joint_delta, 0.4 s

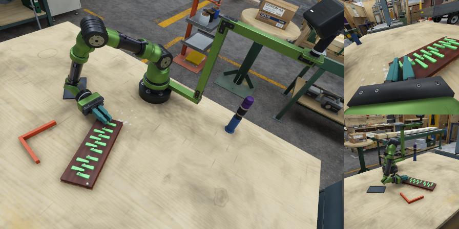R joints 21 56 -21 111 20 128 -40, 312 -26 809, 10 98 -18, 99 -10 0, 13. Camera 654 378 1460, -62 -24 -74, -53 83 18

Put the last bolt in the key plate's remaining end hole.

R464434401518516479553512
